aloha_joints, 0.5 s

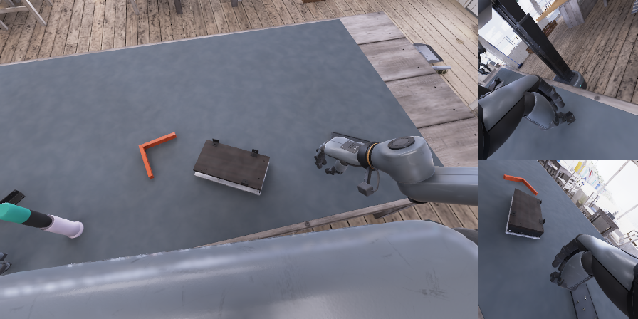R joints -19 105 -39 130 -20 -10 91, 352 -288 114, 0 0 -100, 86 51 0, 10, tips 17 34 123, 25 60 124, 6 60 124, -13 41 66. L joints -16 64 6 68 91 -103 -147, 208 625 43, 0 0 -100, 45 89 0, 10, tips 17 -34 124, 25 -60 125, 6 -60 125, -13 -40 66. Torso joints 715. Base. Camera 112 -8 690, 45 -6 -89, -13 -99 0
[-0.288, 1.117, 0.108, 1.186, 1.588, -1.794, -2.561, 0.10, 0.017, -0.034, 0.124, 0.025, -0.060, 0.125, 0.006, -0.060, 0.125, -0.013, -0.040, 0.066, -0.331, 1.826, -0.674, 2.267, -0.344, -0.173, 1.585, 0.10, 0.017, 0.034, 0.123, 0.025, 0.060, 0.124, 0.006, 0.060, 0.124, -0.013, 0.041, 0.066, 0.715, 0.000, 0.000, 0.000]

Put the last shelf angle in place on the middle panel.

[-0.285, 1.110, 0.103, 1.166, 1.581, -1.783, -2.583, 0.10, 0.017, -0.033, 0.124, 0.024, -0.060, 0.125, 0.006, -0.060, 0.125, -0.013, -0.040, 0.066, -0.328, 1.825, -0.676, 2.268, -0.342, -0.174, 1.583, 0.10, 0.017, 0.033, 0.124, 0.024, 0.059, 0.124, 0.006, 0.059, 0.124, -0.013, 0.041, 0.066, 0.715, 0.000, 0.000, 0.000]
